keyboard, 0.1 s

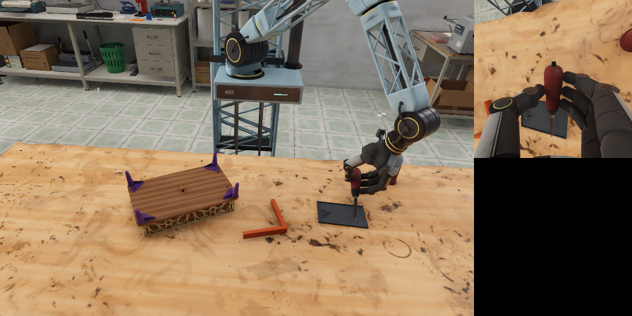R 403 627 816, -24 91 33, 94 30 -14, 29, tips 0 -27 175, 30 25 177, 0 26 177, -30 24 178. Camera 702, 1 56 83, 100 -2 0

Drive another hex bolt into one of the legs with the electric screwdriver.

> r3 x15
